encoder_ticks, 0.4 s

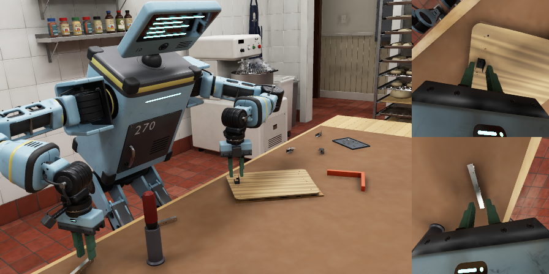R joints 127 93 -116 118 81 -74 98, 355 -484 796, 0 0 -100, -95 -31 0, 25. L joints 103 38 -89 125 74 -90 41, 381 129 812, 0 0 -100, 72 69 -1, 27. Torso joints 377. Base. Camera 1190 -922 1352, -64 71 -29, 75 65 -6
3488,3110,726,3386,2966,1210,3158,25,3218,2484,1032,3475,2895,1027,2516,27,377,0,0,2048

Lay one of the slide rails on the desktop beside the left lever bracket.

3485,3109,724,3385,2964,1216,3156,25,3218,2484,1032,3475,2895,1027,2516,26,377,0,0,2048
